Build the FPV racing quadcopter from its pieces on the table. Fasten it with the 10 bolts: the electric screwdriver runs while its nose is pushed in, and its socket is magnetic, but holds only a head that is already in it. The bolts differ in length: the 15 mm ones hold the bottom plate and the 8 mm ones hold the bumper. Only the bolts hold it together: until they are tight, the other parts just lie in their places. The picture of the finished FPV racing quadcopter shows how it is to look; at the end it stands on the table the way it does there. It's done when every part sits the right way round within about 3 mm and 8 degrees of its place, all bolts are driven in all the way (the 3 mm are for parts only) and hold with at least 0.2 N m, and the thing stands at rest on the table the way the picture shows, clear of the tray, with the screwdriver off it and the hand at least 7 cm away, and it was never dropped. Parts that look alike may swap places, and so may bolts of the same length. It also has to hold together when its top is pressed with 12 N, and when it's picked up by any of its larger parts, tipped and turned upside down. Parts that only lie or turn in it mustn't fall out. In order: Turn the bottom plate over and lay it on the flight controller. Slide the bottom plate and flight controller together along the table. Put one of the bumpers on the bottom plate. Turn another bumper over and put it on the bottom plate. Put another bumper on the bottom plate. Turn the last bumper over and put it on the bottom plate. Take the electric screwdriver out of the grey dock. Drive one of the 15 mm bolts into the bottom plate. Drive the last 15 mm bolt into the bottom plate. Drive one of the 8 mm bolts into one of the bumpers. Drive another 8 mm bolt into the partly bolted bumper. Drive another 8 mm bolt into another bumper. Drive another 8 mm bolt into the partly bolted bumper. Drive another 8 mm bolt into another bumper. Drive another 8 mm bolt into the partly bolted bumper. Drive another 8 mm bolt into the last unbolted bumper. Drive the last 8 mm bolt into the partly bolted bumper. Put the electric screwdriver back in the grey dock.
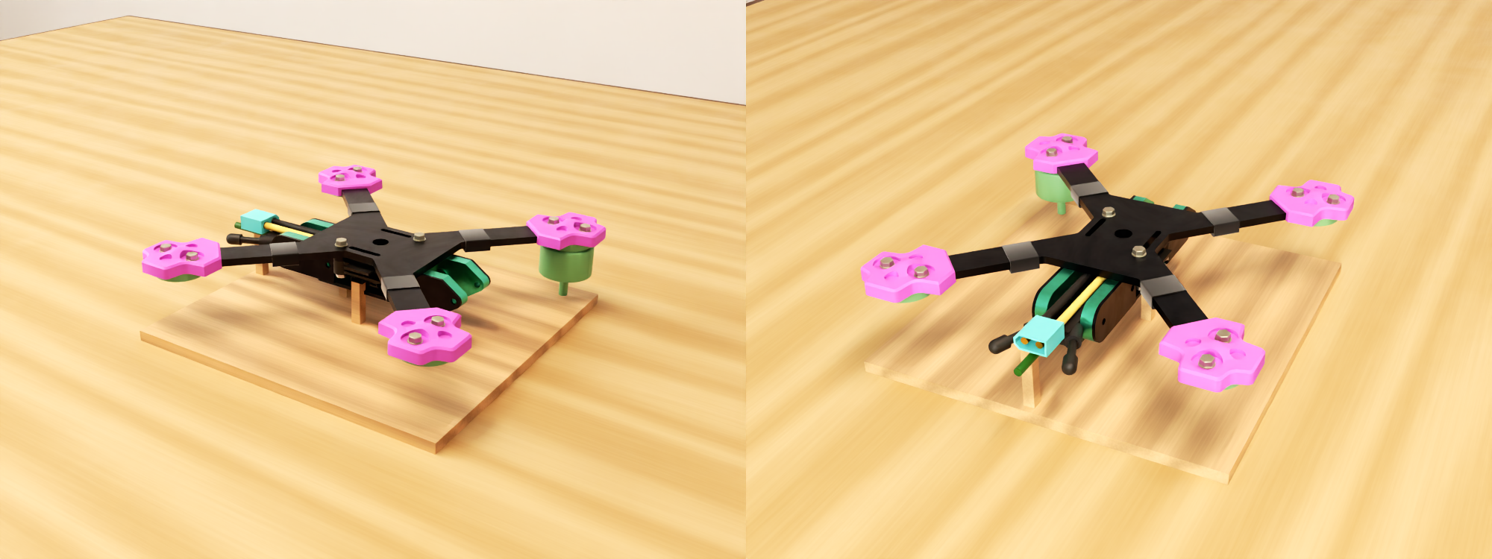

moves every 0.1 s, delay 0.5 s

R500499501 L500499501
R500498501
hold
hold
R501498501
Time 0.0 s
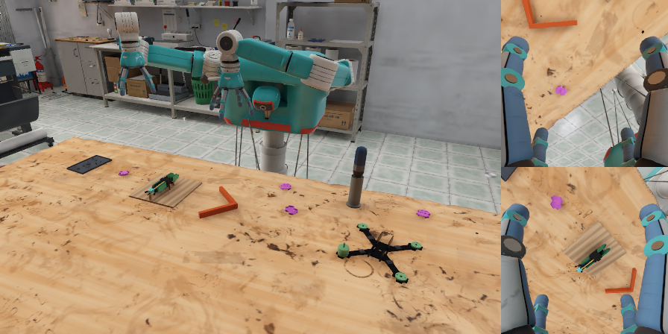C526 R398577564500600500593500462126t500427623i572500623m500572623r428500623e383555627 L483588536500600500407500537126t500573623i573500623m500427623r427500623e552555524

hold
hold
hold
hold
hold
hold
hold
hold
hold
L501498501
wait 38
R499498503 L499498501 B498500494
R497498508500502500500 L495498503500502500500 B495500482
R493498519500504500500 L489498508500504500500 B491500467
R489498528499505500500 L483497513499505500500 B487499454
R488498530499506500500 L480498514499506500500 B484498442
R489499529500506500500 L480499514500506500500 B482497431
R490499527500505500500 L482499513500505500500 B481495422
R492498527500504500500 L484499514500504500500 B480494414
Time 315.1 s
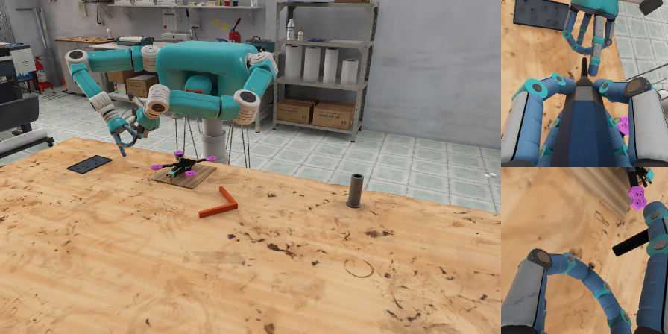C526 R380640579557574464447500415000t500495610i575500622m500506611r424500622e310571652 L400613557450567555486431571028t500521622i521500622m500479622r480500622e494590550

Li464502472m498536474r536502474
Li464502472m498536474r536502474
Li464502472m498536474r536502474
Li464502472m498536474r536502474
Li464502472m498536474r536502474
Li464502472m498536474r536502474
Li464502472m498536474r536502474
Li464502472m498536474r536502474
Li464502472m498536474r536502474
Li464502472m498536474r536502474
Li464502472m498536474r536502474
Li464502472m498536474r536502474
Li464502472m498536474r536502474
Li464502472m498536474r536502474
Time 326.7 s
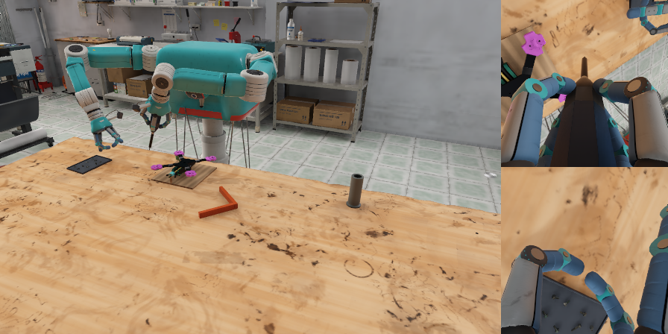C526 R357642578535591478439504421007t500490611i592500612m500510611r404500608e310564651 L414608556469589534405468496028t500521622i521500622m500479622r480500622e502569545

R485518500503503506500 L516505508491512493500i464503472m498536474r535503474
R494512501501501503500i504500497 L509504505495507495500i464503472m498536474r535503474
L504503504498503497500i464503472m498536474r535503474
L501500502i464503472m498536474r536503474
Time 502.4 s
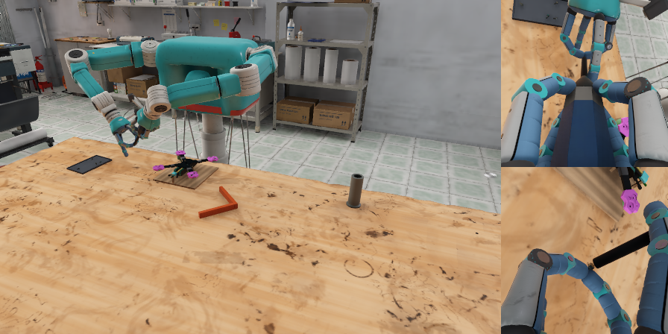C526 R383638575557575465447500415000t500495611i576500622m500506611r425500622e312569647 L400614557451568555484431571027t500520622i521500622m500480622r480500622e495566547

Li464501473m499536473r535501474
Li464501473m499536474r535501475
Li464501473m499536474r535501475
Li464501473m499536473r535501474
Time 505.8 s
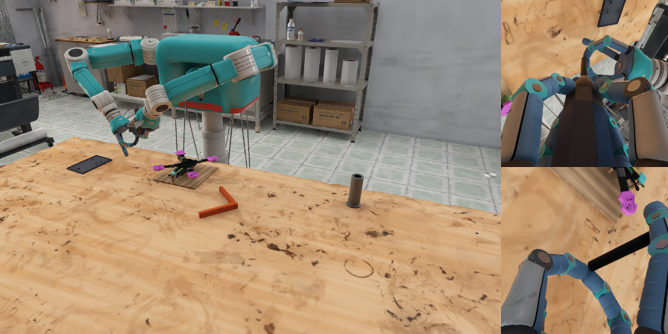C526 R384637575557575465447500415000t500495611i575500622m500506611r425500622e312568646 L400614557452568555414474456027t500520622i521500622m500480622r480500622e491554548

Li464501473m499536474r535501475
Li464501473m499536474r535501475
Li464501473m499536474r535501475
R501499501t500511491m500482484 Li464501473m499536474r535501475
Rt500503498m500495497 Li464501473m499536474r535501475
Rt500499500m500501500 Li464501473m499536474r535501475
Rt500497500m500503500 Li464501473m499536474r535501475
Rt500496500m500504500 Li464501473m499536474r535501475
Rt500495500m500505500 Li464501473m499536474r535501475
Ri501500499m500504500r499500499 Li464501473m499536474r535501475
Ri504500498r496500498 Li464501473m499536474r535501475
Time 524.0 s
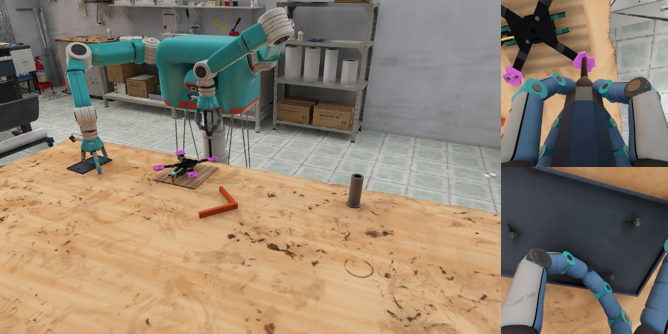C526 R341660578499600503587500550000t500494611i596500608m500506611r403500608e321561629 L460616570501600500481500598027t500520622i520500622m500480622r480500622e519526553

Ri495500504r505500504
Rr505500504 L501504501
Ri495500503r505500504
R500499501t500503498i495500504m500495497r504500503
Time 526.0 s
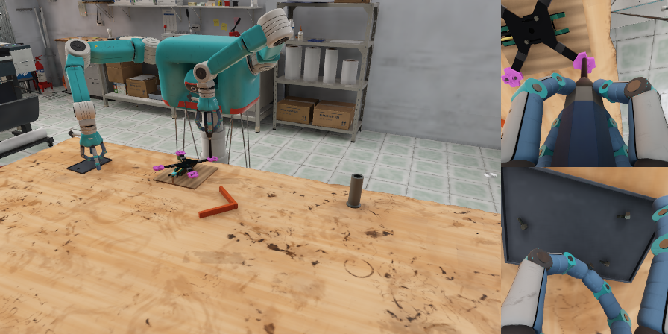C526 R340655579499600503587500550000t500495611i581500619m500506611r417500618e321558630 L460617570501600500481500598027t500520622i520500622m500480622r480500622e519526553

Rr502500501
hold
hold
hold
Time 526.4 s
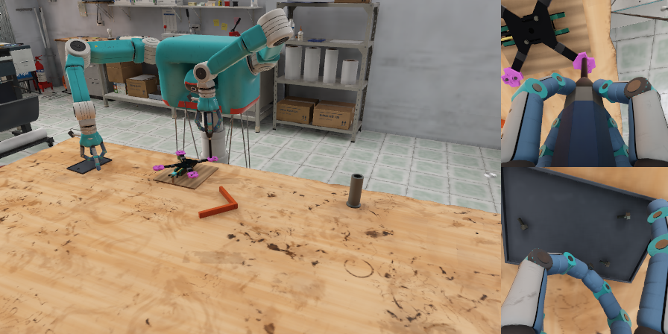C526 R340655579499600503587500550000t500495611i577500621m500506611r420500620e321558630 L460617570501600500481500598027t500520622i520500622m500480622r480500622e519526553

hold
hold
hold
hold
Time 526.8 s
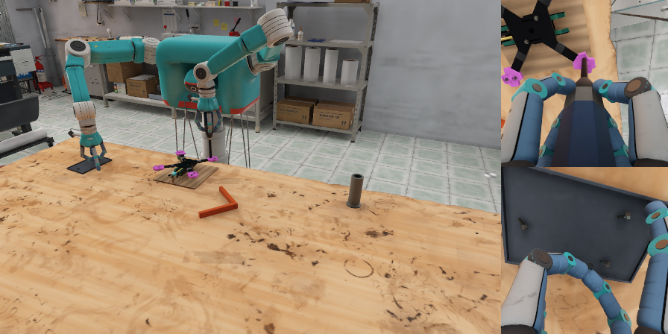C526 R340655579499600503587500550000t500495611i576500622m500506611r423500621e321558630 L460617570501600500481500598027t500520622i520500622m500480622r480500622e519526553

hold
hold
hold
hold
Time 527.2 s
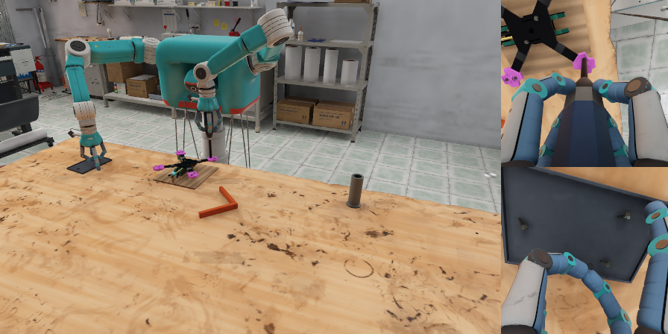C526 R340655579499600503587500550000t500495611i575500622m500506611r424500622e321558630 L460617570501600500481500598027t500520622i520500622m500480622r480500622e519526553

hold
hold
hold
hold
Lm499536474
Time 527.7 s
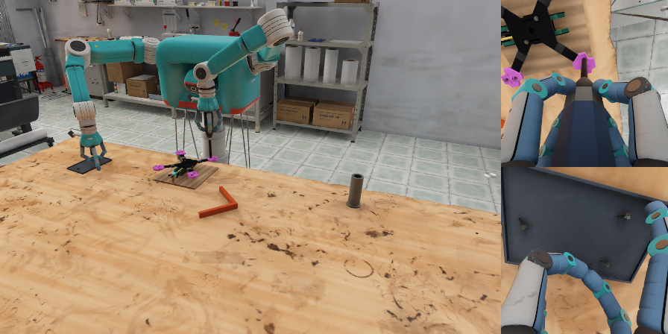C526 R340655579499600503587500550000t500495611i576500622m500506611r424500622e321558630 L460617570501600500481500598027t500520622i520500622m500480622r480500622e519526553

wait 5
R500497500 L501501501
R501491501500497500500 L502498500501500501500
R503483501499492499500 L505496499502500504500
R506476501498484497500 L509497498503500508500e525502502
R509473501497476495500 L513499496504500511500
R510477501496470494500 L516500495505500513500
R512483501495467495500 L517501494506500514500
R513487500493467495500 L516502493506500514500
R513490501492467495500 L514502494505500512500
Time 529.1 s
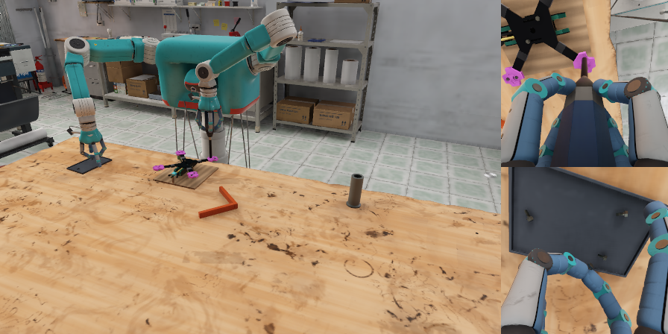C526 R342650579500600502580499560000t500495611i575500622m500506611r424500622e319554633 L462616569495600502481497598027t500520622i520500622m500480622r480500622e525526553

R512492501492466496500 L509500497503500508500
R512494501492466496500e497500506 L505498499501500504500
R513495501491467497500 L503495499501500502500
R513495501489467497500 L502492500
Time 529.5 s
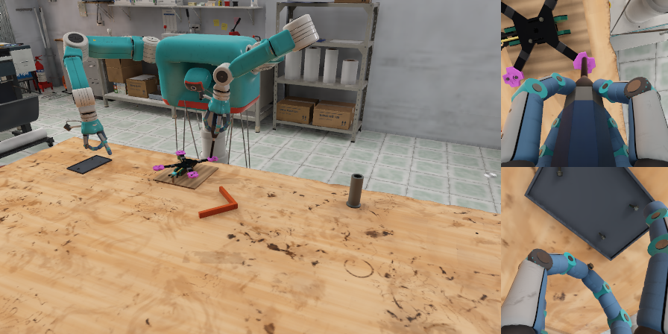C526 R346643578507600497549499587000t500495611i575500622m500506611r424500622e317551636 L467617567478597509483487598027t500520622i520500622m500480622r480500622e540530556

R512496502489467498500 L500489500
R512497502488467498500 L496489500
R513498502487467499500 L488489496502500501500e490494496
R512499501487468499500 L479489494505499502500
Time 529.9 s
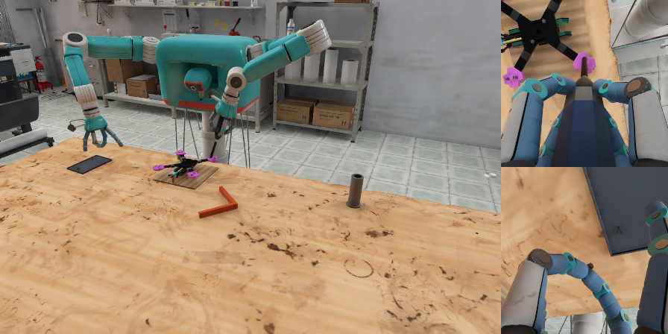C526 R352640578517598492501508600000t500495611i575500622m500506611r424500622e316552640 L470618566468594513485481597027t500520622i521500622m500480622r480500622e552534560

R512499501486468500500 L469491491507499502500
R512499501485469500500 L463494489508499502500
R513499501485469501500 L460495489508498503500
R513499502484469501500e499506503 L459494489508498503500
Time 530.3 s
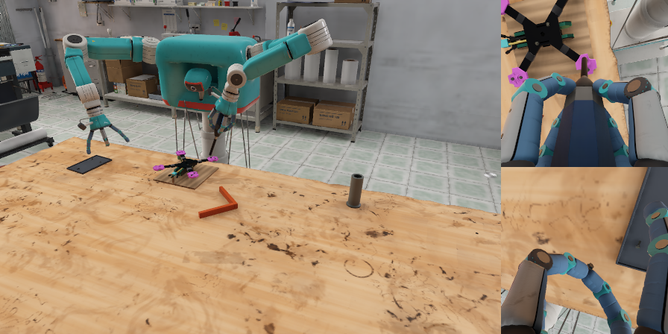C526 R357639578526596485455525586000t500495611i575500622m500506611r424500622e314554643 L469615565467593514485480597027t500520622i520500622m500480622r480500622e553534561

R513498501483469502500 L459494490509498503500
R512499501482470502500 L459495490509498504500
R513501502482470503500 L460496490509499503500
R513499501481471503500 L459494490508499503500
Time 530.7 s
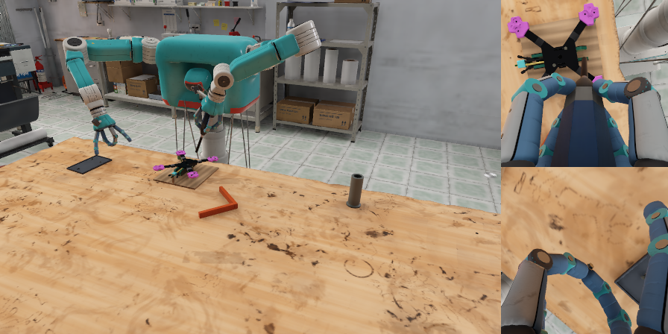C526 R363639578534592479422540549000t500495611i575500622m500506611r424500622e312557645 L455612561464590524484469594027t500520622i520500622m500480622r480500622e543534555

R513499501481471503500 L458495491508498503500
R512499502480472504500 L459497492509498503500
R513499502479472505500 L460498492509499503500
R512498502479473505500 L460499492508499502500
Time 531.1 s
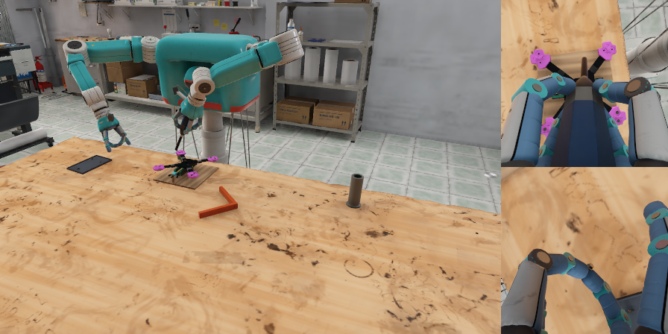C526 R369640579543586474410542492000t500495611i575500622m500506611r424500622e311561648 L435611556459584536483454587027t500520622i520500622m500480622r480500622e525542548

R512497501479474505500 L461498492508499502500
R511498502481477505500 L464498493508499502500
R509498502485483503500 L472499499506499502500
R505498502490489502500e499502501 L482502507504499502500
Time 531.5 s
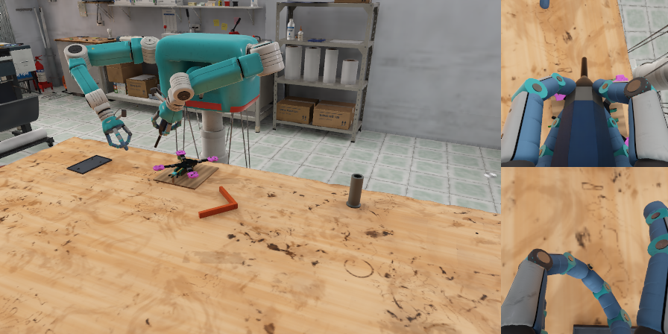C526 R375640579550581469421528445000t500495611i575500622m500506611r424500622e311566650 L417610552455576546484442580027t500520622i520500622m500480622r480500622e509551545

L492504516502499501500e497502500
R501498501 L500506520
R501497500500500500500 L502503516
L502501512
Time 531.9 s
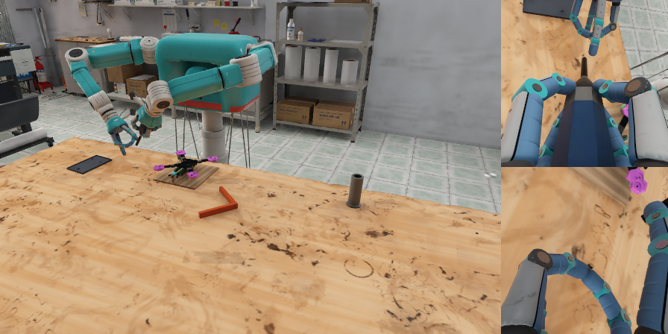C526 R379639579556576466441506419000t500495611i575500622m500506611r424500622e311569651 L403610549453570554485434573027t500520622i520500622m500480622r480500622e496558547

hold
hold
hold
hold
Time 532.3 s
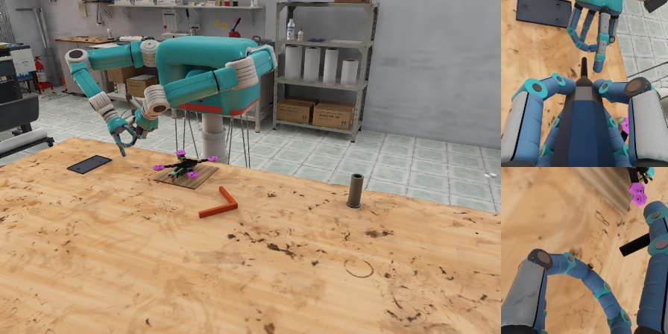C526 R380639579557574465447501415000t500495611i575500622m500506611r424500622e310570652 L400613555452568555485431571027t500520622i520500622m500480622r480500622e492560548

hold
hold
R500499501
hold
hold
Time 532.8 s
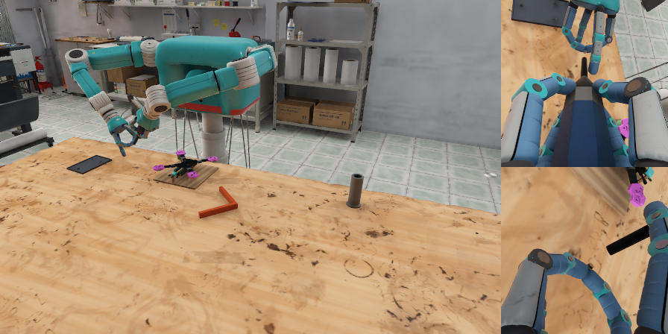C526 R380639579557574465447501415000t500495611i575500622m500506611r424500622e310570652 L400614557451568555485431571027t500520622i520500622m500480622r480500622e493560547

hold
hold
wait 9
R502498500
R506497497
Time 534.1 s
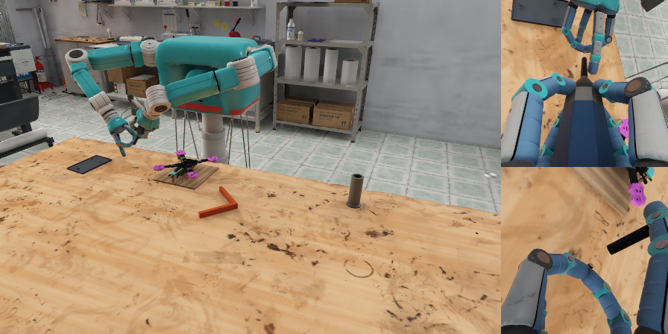C526 R380639579557574465447501415000t500495611i575500622m500506611r424500622e310570652 L400614557452568555485431571027t500520622i520500622m500480622r480500622e493560547

R508496495
R508496494
R507496495
R504496497
R502496499
R502496499
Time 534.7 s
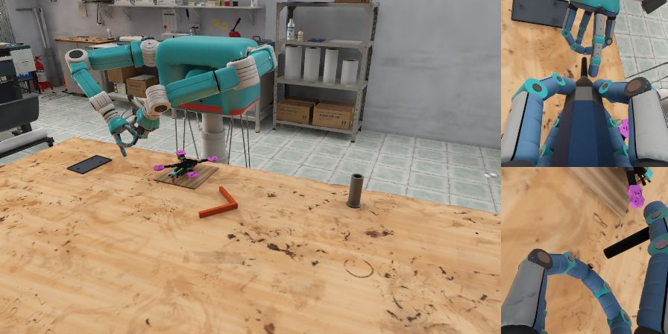C526 R382639578557574465447501415000t500495611i575500622m500506611r424500622e311570650 L400614557452568555485431571027t500520622i520500622m500480622r480500622e493560547

hold
hold
hold
hold
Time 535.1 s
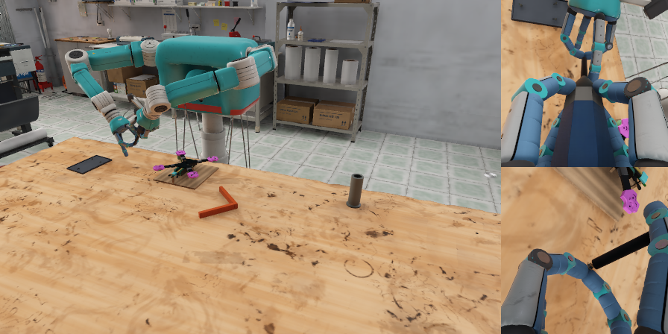C526 R383638576557574465447501415000t500495611i575500622m500506611r424500622e312570648 L400614557452568555485431571027t500520622i520500622m500480622r480500622e493560547

hold
hold
hold
hold
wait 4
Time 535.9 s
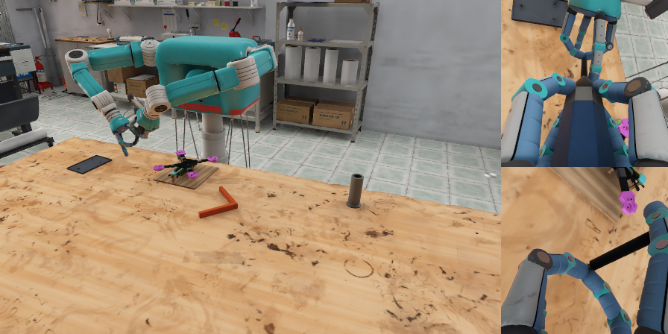C526 R384637575557574465447501415000t500495611i575500622m500506611r424500622e312570647 L400614557452568555485431571027t500520622i520500622m500480622r480500622e493560547

hold
Rt500513488i501500500m500480480
Rt500516484m500476474 L500498502
Rt500517484m500475473
Ri499500500 L500499502
L500499502506492494500
Rt500517483m500475472 L500498503515478483500
L500498503522468474500
L500498503526465471500
L500498502527463470500
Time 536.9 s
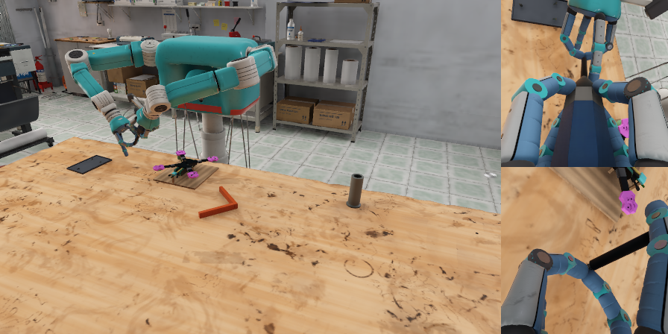C526 R384637575557574465447501415000t500495611i577500621m500506611r424500622e312570647 L400614557452568555485431571027t500520622i520500622m500480622r480500622e493560547

L499497501526463470500r535500475e491483504
L500497501526464470500
L500498501525465471500
L500499501525465471500
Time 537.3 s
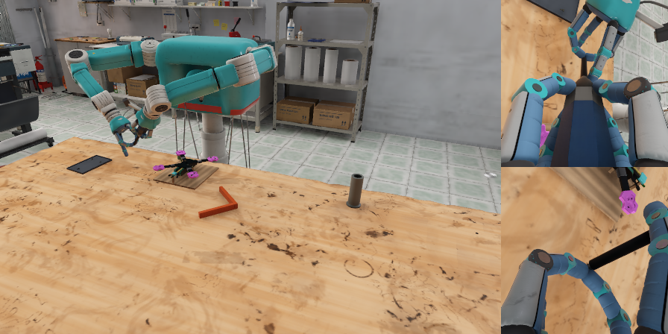C526 R383637576557574465447501415000t500495611i575500622m500506612r424500622e312570647 L400614558451568555445427542027t500520622i521500622m500480622r480500622e492556548

L500498501525465471500
L500497502514481484500
L501497502494508507500
L501498502486520517500
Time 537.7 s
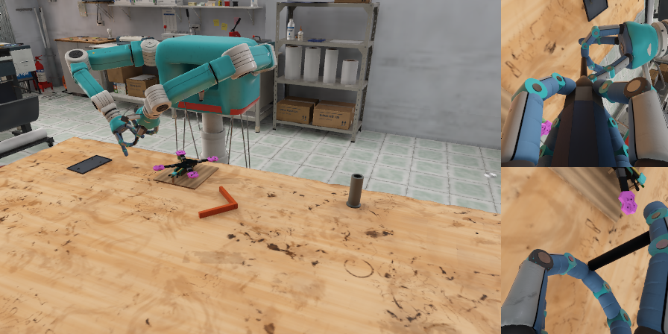C526 R384637576557574465447501415000t500495611i575500621m500506612r424500622e312570647 L400614558452568555413457477027t500520622i521500622m500480622r480500622e489549549

L501498501491513511500
hold
hold
hold
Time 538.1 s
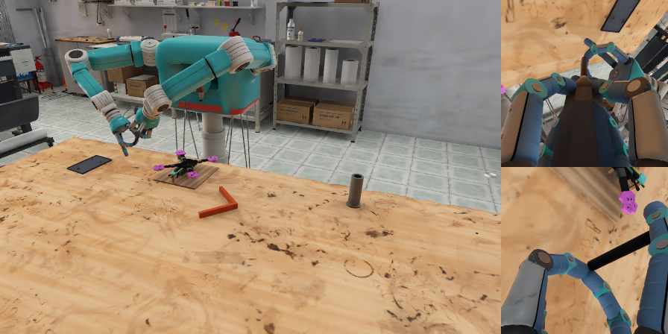C526 R384637576557574465447501415000t500495611i575500621m500506612r424500622e312570647 L399614558452568555421494439027t500520622i521500622m500480622r480500622e487546551

hold
hold
hold
hold
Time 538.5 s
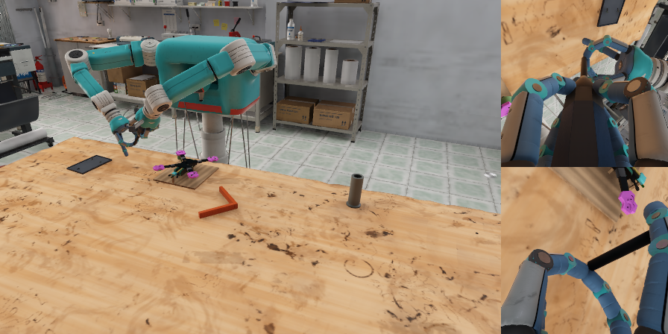C526 R384637575557574465447501415000t500495611i575500621m500506612r424500622e312570647 L400614558451568555414474456027t500520622i521500622m500480622r480500622e489548550

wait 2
Rt500515485m500477475
Rt500507494m500488490
Rt500499500m500500501
Rt500498500m500502500
Rt500497500m500503500
Rt500496500m500505500
Rt500495500i508500496m500505500r493500496
Rt500495500i511500494r488500493
Rt500498500i515500491r487500492
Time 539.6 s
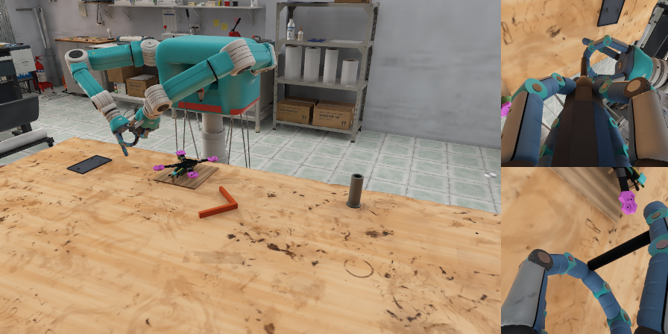C526 R384637575557574465447501415000t500494612i575500621m500506612r424500622e312570647 L400614558451568555414474456027t500520622i521500622m500480622r480500622e489548550

Rr489500493 Lr535499475
Ri508500495r491500493 L500498501500501500500r535499475
R500500501i506500496r493500494 Lr535499475
R499501502i505500496 L501498501500500500500r535499475
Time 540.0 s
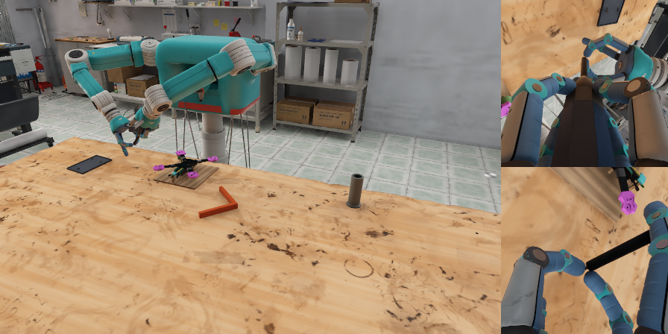C526 R384637575557574465447501415005t500491612i577500621m500509612r423500621e312570647 L400614558451568555414474456027t500520622i521500622m500480622r480500622e489548550

R498502504r498500498 Lr535499475
R497503506 Lr535499475
R496504506i503500498r498500498 Lr535499475
R496504505r496500496 Li464499474r535499475
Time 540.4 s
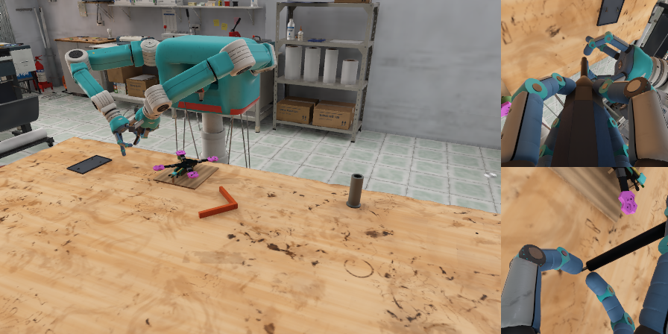C526 R384637575557574465447501415010t500488612i592500612m500511612r407500612e312570647 L400614558452568555414474457027t500520622i521500622m500480622r480500622e488549550

R498502503i502500498 Li464499474r535499475
Li464499474r535499475
Li464499474r535499475
Li464499474r535499475
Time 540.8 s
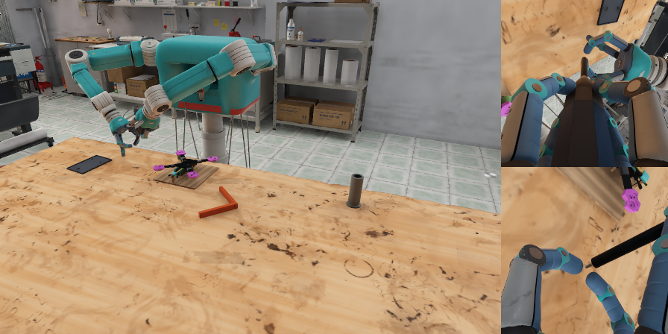C526 R382639577557574465447501415010t500488612i594500611m500511612r408500612e311570649 L400614558452568555414474457027t500520622i521500622m500480622r480500622e489549550

Li464499474r535499475
Li464499474r535499475
Li464499474r535499475
Li464499474r535499475
Li464499474r535499475
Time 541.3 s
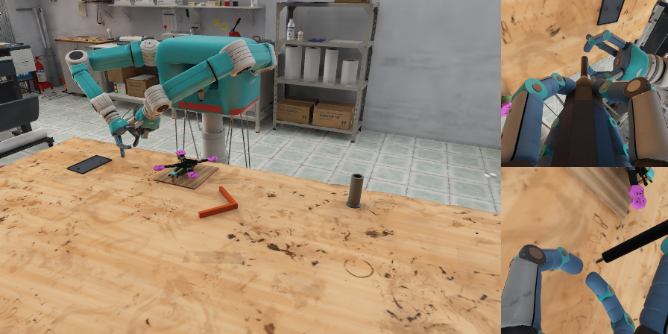C526 R382640578557574465447501415010t500488612i596500609m500511612r408500612e311571650 L400614558452568555414474457027t500520622i521500622m500480622r480500622e489549550

Li464499474r535499475
Li464499474r535499475
Li464499474r535499475
Li464499474r535499475
Li464499474r535499475
Li464499474r535499475
Li464499474r535499475
Li464499474r535499475
Li464499474r535499475
Li464499474r535499475
Li464499474r535499475
Li464499474r535499475
Li464499474r535499475
Li464499474r535499475
Li464499474r535499475
Li464499474r535499475
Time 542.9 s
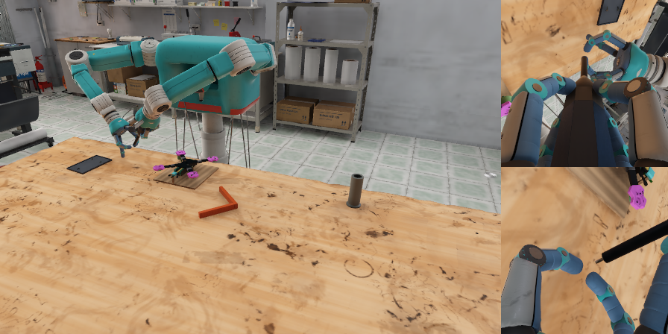C526 R382640578557574465447501415010t500488612i596500609m500511612r408500612e311571650 L400614558452568555414474457027t500520622i521500622m500480622r480500622e489549550

Li464499474r535499475
Li464499474r535499475
Li464499474r535499475
Li464499474r535499475
Li464499474r535499475
Li464499474r535499475
Li464499474r535499475
L500497499i464499474r535499475
L499496496i464499474r535499475
L499494491i464499474r535499475e495499502
L497492484i464499474r535499475
L496489479499500500500i464499474r535499475
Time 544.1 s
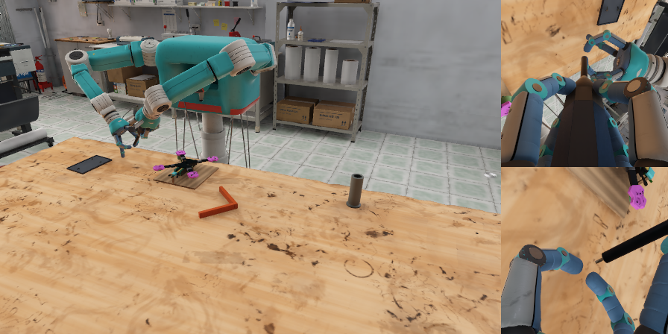C526 R382640578557574465447501415010t500488612i596500609m500511612r408500612e311571650 L400614558452568555414474457027t500520622i521500622m500480622r480500622e489549550

L498488481497501500500i464499474r535499475
R500499501t500501499m500498499 L503488489494504500500i464499474r535499475
R498501503502502499500t500501500m500499500 L510487504488508499500i464499474r535499475
R495504506505506499500 L517485517483511498500i464499474r535499475
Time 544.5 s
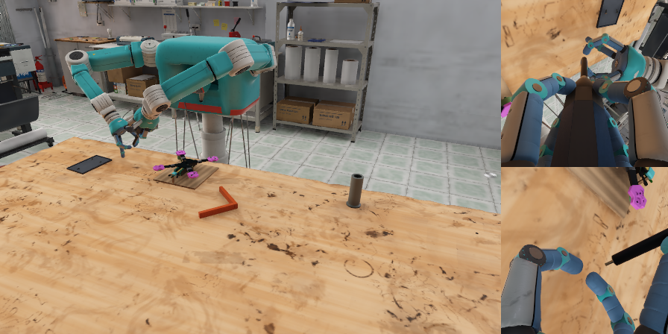C526 R382641578557574465447501415010t500488612i596500609m500511612r408500612e311571650 L399613555452568555414474457027t500520622i521500622m500480622r480500622e488549550

R491505507511513498500t500501500 L523484526481513497500i464499474r535499475
R489504507515519496500 L525484530480515497500i464499473r535499474
R488503505519524495500e500490500 L524486532480517496500i464499474r535499475e505452518
R487502504520527495500 L522488534480517494500i464499474r535499475
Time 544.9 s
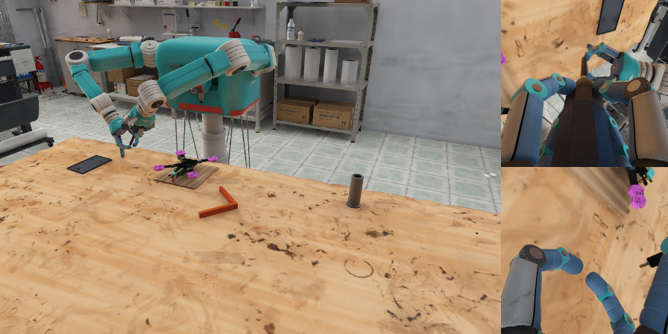C526 R381640578557574465447501415009t500489611i596500609m500511611r408500612e311571650 L399609548454572553412472462027t500520622i521500622m500480622r480500622e485548551

R487501503520528495500 L522489534481518493500i464499474r535499475
R487501504520529495500 L523493535482519493500i464499474r535499475
R486501504519529495500 L523497534483519492500t500475484i464499473r535499474
R486501504518530496500e500491499 L523503533484518491500i464499474r535499475
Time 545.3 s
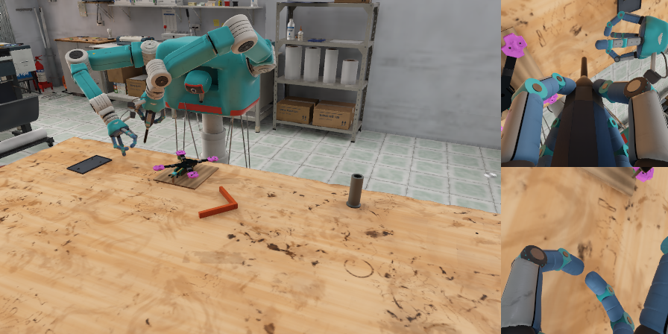C526 R377643580553578466430518431007t500490611i596500609m500511612r408500612e310570651 L409604559467586538406468490027t500520622i521500622m500480622r480500622e491531554

R486500503518530496500 L520512530486516491500i464499474r535499475
R487500503517531496500 L516519526489514492500i464499474r535499475
R487502502517531497500 L511521518494510494500i464499474r535499475
R487502502516531497500 L506517511497505496500i464499474r535499475
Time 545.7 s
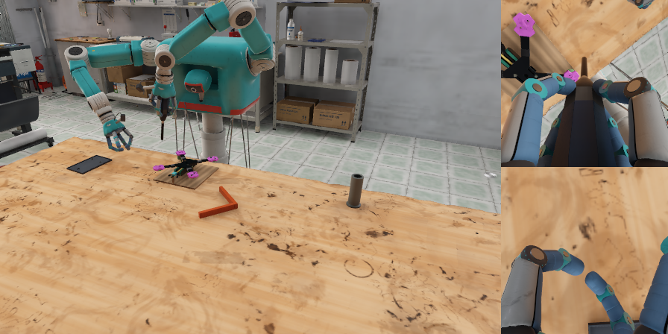C526 R371644581546584470412539474007t500490611i596500609m500511612r408500612e310566651 L419601573484597518405480524027t500520622i520500622m500480622r480500622e489512565

R487501503515532497500 L503511505499502499500i464499474r535499475e488503507
R487500504514533498500 L500504501499501500500i465499474r535499475
R487500504513533499500e501493497 Li464499474r535499475
R488501503513533499500 Li464499474r535499475
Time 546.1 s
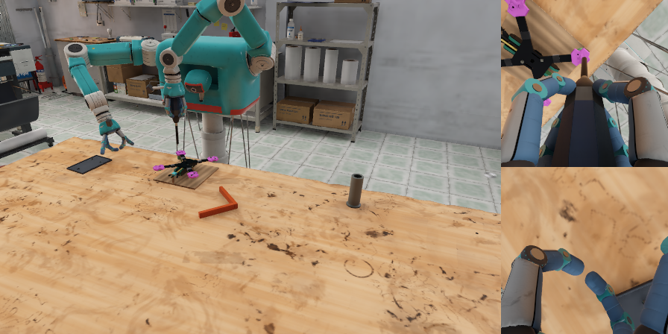C526 R365646583538589473414544526007t500490611i596500609m500511612r408500612e310563651 L427608585499600502412498547027t500520622i520500622m500480622r480500622e480504578

R488501503512533499500 Li464499474r535499475
R487501503511533499500 Li465499474r535499475
R486501504510534499500 Li464499474r535499475
R487501503510534500500 Li464499474r535499475
